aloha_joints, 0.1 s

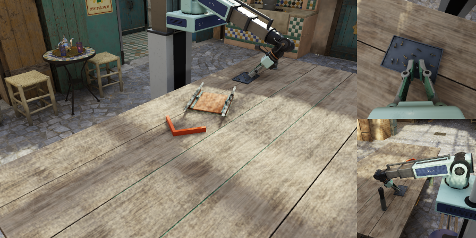R joints 2 71 102 102 -19 -108 -27, 542 -89 25, -60 -27 -75, -42 91 0, 11. Torso joints 680. Base. Camera 1290 -1474 610, -60 63 -50, 73 68 0
[0.040, 1.243, 0.102, 0.102, -0.323, -1.887, -0.468, 0.11, 0.680, 0.000, 0.000, 0.000]

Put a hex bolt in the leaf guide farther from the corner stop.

[0.041, 1.241, 0.103, 0.103, -0.323, -1.883, -0.468, 0.11, 0.680, 0.000, 0.000, 0.000]
